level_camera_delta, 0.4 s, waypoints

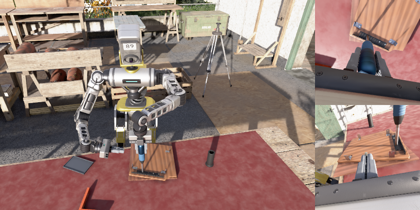R -203 925 963, 98 20 2, 2 0 -100, 2. L -80 823 857, 1 100 1, 100 -1 2, 32. Base. Camera 1005, 0 53 85, 100 0 0

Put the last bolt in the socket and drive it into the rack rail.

R500500500500500500498 L500497499500499500490 B500500500
